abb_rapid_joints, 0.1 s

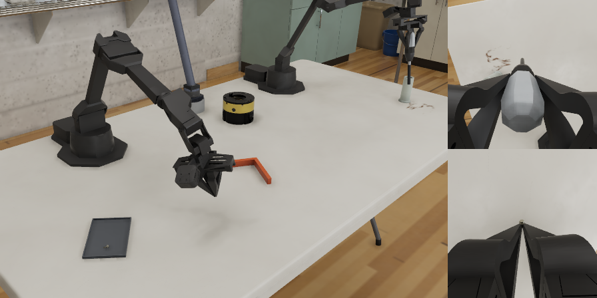R joints -1 30 81 17 62 56, 570 -423 59, 14 25 -96, 88 41 24, 2. L joints -16 26 46 4 98 -27, 552 594 263, 19 -3 -98, -21 -98 -1, 33. Camera 1310 -1138 703, -63 63 -45, 70 71 2
T_ROB_R: MoveAbsJ [-0.6,29.7,80.8,16.8,62.3,56.0], vmax, fine, tool0;
T_ROB_R: g_MoveTo 1.9;
T_ROB_L: MoveAbsJ [-16.0,26.4,45.6,4.5,98.2,-27.1], vmax, fine, tool0;
T_ROB_L: g_MoveTo 33.1;

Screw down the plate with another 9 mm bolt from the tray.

T_ROB_R: MoveAbsJ [3.2,29.7,80.8,19.4,61.4,60.7], vmax, fine, tool0;
T_ROB_R: g_MoveTo 0.0;
T_ROB_L: MoveAbsJ [-12.0,24.8,48.7,5.7,95.7,-31.0], vmax, fine, tool0;
T_ROB_L: g_MoveTo 28.7;
